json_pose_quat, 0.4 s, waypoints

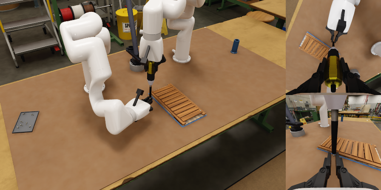R 427 -180 96, -41 89 -18, 91 42 0, 11. L 421 -159 293, -1 0 -100, -78 -63 1, 34. Camera 1214 -668 900, -67 39 -64, 51 86 -1
{"right": {"position": [0.427, -0.180, 0.096], "rotation": [0.540, -0.413, -0.647, -0.344], "gripper": 0.011}, "left": {"position": [0.421, -0.159, 0.293], "rotation": [0.003, 0.903, -0.429, -0.005], "gripper": 0.034}}

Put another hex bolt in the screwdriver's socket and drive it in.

{"right": {"position": [0.437, -0.204, 0.096]}, "left": {"position": [0.421, -0.159, 0.295], "gripper": 0.000}}
